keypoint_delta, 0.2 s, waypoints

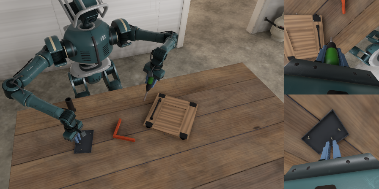R -359 1044 623, 2 100 0, -37 1 -93, 10. L 48 850 878, -21 98 -1, -79 -17 59, 32. Base. Camera 1847, 0 73 68, 100 0 0

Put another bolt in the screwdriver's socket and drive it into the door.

R497504499500500504497500496 L526509537527505483477494521 B500500500
